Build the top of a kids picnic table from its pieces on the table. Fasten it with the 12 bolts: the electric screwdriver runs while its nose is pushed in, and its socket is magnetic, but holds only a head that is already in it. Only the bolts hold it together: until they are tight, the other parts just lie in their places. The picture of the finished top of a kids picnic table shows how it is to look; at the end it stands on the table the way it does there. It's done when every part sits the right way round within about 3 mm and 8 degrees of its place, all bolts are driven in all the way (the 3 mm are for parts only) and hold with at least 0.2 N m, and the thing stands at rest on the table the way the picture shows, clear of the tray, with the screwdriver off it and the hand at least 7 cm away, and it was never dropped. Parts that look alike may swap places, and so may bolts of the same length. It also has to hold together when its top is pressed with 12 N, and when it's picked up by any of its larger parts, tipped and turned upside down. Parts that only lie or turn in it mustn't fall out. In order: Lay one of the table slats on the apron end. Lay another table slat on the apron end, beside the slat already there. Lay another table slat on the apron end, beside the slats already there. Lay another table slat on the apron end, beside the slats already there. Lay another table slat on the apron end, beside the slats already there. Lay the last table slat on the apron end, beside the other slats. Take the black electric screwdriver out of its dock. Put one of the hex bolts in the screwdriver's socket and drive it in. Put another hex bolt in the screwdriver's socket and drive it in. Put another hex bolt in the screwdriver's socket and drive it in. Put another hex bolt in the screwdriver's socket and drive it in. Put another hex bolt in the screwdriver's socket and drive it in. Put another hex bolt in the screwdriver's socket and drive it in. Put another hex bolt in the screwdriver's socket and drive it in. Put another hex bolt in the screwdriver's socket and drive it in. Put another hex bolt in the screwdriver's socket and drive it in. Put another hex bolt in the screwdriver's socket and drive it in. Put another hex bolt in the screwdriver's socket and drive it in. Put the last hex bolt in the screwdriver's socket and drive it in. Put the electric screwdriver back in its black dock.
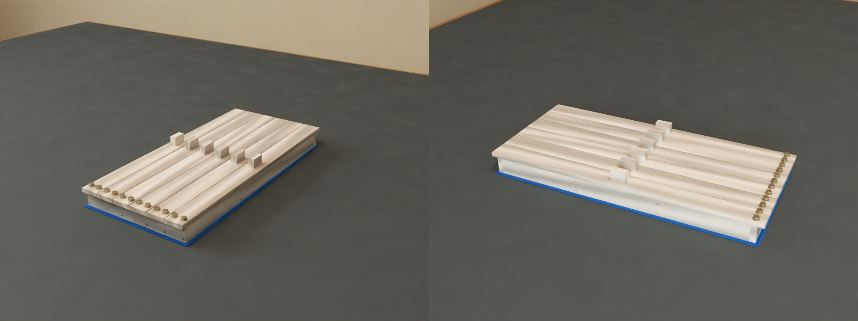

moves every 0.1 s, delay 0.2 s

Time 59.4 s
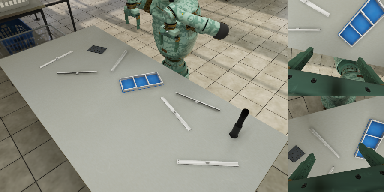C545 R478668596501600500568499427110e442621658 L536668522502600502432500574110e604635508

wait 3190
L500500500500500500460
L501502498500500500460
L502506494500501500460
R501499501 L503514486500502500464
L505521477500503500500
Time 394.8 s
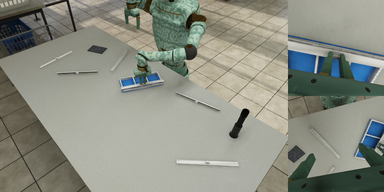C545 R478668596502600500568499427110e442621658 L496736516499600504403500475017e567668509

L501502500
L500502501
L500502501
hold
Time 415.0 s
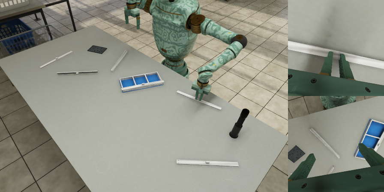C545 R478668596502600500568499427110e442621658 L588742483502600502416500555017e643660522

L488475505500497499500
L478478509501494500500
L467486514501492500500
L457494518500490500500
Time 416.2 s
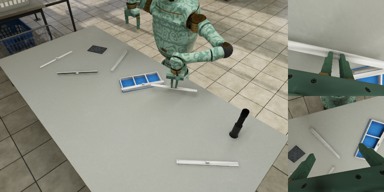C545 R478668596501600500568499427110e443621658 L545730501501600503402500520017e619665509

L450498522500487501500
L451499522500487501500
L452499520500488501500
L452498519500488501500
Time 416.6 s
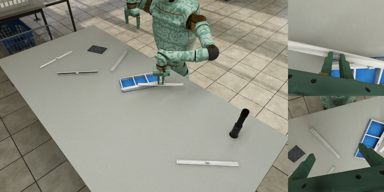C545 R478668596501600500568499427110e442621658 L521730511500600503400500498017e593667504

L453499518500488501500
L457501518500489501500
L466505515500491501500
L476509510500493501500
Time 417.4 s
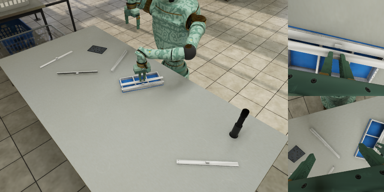C545 R478668596501600500568499427110e442622658 L494734522499600503403500475017e566668509

hold
hold
hold
hold
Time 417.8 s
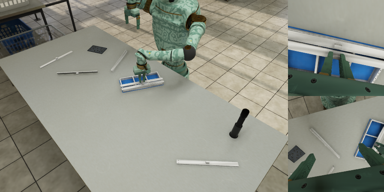C545 R478668596502600500568499427110e442622658 L494736522499600503403500475017e565670509

hold
hold
hold
hold
hold
L500500500
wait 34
L501500500500499500500
L501501501
L500501501500499500500
L500502501
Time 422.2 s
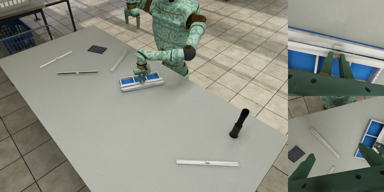C545 R478668596502600500568499427110e442622658 L494736522499600503403500474017e565670509

hold
L501501500
L501501499
hold
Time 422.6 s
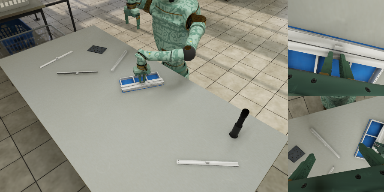C545 R478668596502600500568499427110e442622658 L494737522499600503403500474017e565671510

L500501500
L500500500
hold
hold
hold
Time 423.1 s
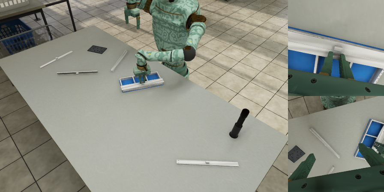C545 R478668596502600500568499427110e442622658 L494738522499600503403500474017e565671510

hold
hold
hold
hold
hold
hold
hold
hold
hold
hold
hold
hold
hold
hold
hold
hold
hold
hold
hold
hold
hold
hold
hold
hold
hold
hold
hold
hold
hold
hold
hold
hold
hold
hold
hold
hold
hold
hold
hold
hold
L500500501
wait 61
L500500500500500500514
L500500500500500500513
hold
L500499501
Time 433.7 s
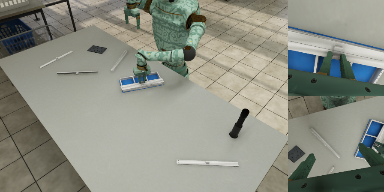C545 R478668596502600500568499427110e442622658 L494738522499600503403500474030e565671510

hold
L500496501
L500493500
L501488500500501500500
L501484501500503500500
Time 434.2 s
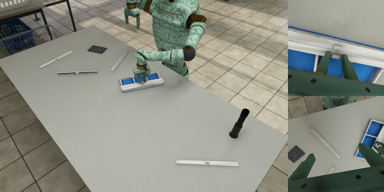C545 R478668596502600500568499427110e442622658 L494737522499600503403500474030e565671510

L501481500500508500500
L501480500500513500500
L501483500500518500500
L501486501500522499500
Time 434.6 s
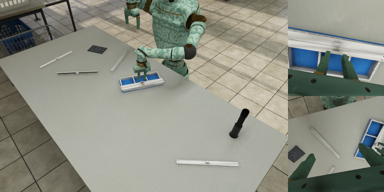C545 R478668596502600500568499427110e442622658 L494729522499600503401499485030e566667509

L500486500499526499500
L500485500500527500500
L500487500500524500500
L500490500500520500500
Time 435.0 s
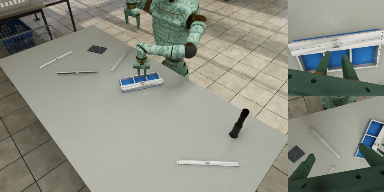C545 R478668596502600500568499427110e442622658 L494723522501600503402500521030e566665509

L500493500500515500500
L500495500500509500500
hold
hold
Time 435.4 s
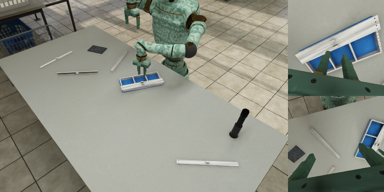C545 R478668596502600500568499427110e442622658 L494720522501600503410500543030e566664508

hold
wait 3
B499498502
B497493506
B495488511
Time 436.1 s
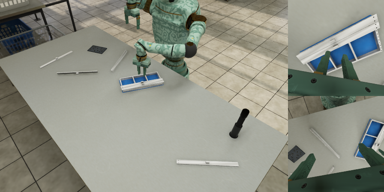C545 R478668596502600500568499427110e442622658 L494720522501600503410500543030e566664509

B493484516
B491479520
B489474525
B487470529
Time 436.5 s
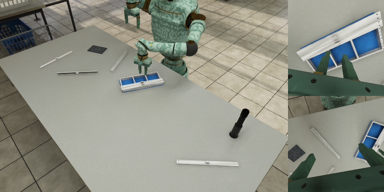C545 R478668599501600500572499430110e439622659 L497720526501600503408500539030e569664516

B486466532
B485461536
B483458540
B482455543
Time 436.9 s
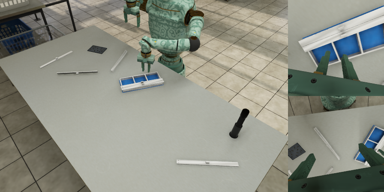C545 R477668604501600500577499436110e435622661 L502720533501600503405500532030e574664526

B481452545
B480449547
B479448549
B479447550
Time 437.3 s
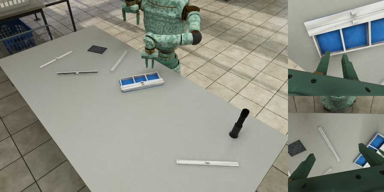C545 R475668612501600500585499447110e426622663 L509720544500600503402500519030e581664546

B479445552
B478444552
B478444552
B478445552
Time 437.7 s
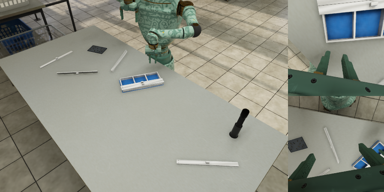C545 R470668622501600501592499462110e412622663 L515720561500600503400500502030e586664579

B479445552
B479446551
L499499501 B480448548
B480450547
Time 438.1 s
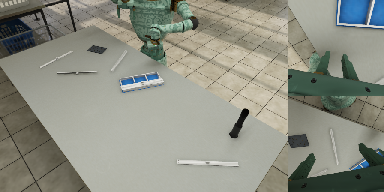C545 R466668629501600501597499475110e403622662 L519720575500600503401500488030e586664599

B481453545
B482456542
B483459538
B485462535
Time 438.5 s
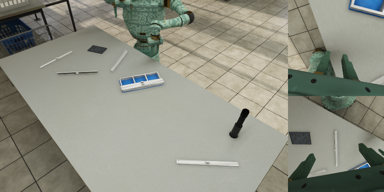C545 R460668636501600501599499488110e393622660 L519720590499600503403500475030e583664623

B486466532
B488470528
B489475524
B491479520
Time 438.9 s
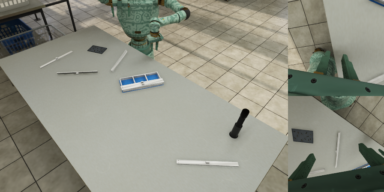C545 R454668640501600501600499499110e386622657 L519720600499600503406500465030e579664641

B493484515
B495489511
B497494506
hold
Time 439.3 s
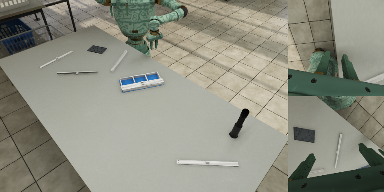C545 R452668642501600501600499504110e382622656 L518720606499600503408500460030e575664650

hold
hold
hold
hold
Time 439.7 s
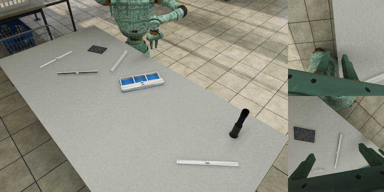C545 R452668642501600501600499505110e381622655 L518720607499600503409500460030e575664652

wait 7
R500502500 L500498501
R500506500
R500510500e500512495 Le503504497
R500512500 L500499500
R500515499e500519493 Le504507494
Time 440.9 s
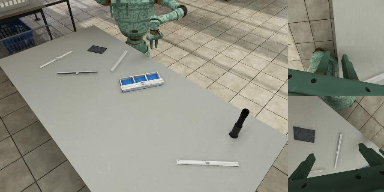C545 R452669642501600501600499505110e381624654 L518719607499600503409500460030e575665652

R500516501500500500500e500520492 Le505507493
R500519501e500524491 Le505509492
R500519499e499522492 Le505507493
R500520501e499523491 Le504507493
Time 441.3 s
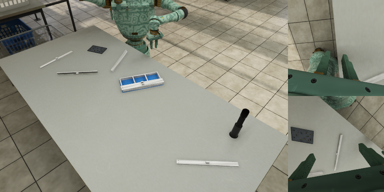C545 R452677642501600501600499505110e381632651 L518719607499600503409500460030e577668649

R500520502e499523491 Le504507493
R500520501e500523490 Le503508493
R500518500e500521491
R500516501e500519492 L500500501
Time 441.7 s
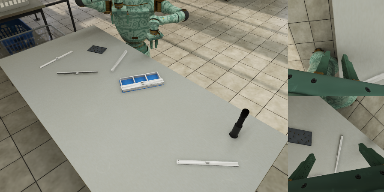C545 R452686642501600501600499505110e380642647 L518719607499600503409500460030e579671646

R500514502
R500511501e500514494
R500507502
R499506502 L500502500
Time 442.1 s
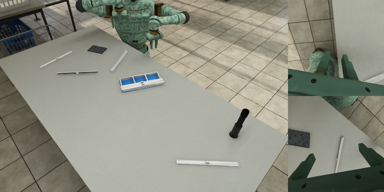C545 R452692642501600501600499505110e380648645 L518720607499600503409500459030e580673645

R500501501
R500500502
hold
hold
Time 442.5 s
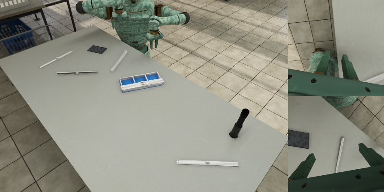C545 R451694642501600501600499505110e380650643 L518719607499600503409500460030e580674644

hold
hold
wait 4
R497500500500501500460
R491502499500504500460
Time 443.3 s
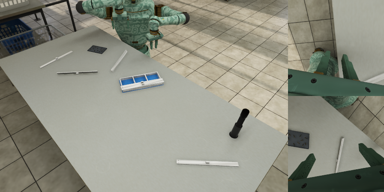C545 R452694642501600501600499505110e380650643 L518720607499600503409500460030e580674644

R483504496499508500460
R474506493499512500464
R465509491500517500500
R457511490500521500500
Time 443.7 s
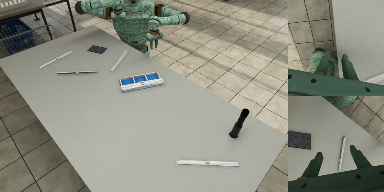C545 R448695641501600501600499499054e377652645 L518720607499600503409500460030e580674644

R452513488500523500500
R450514487500523500500
R450514488500524501500
R451514489500524501500
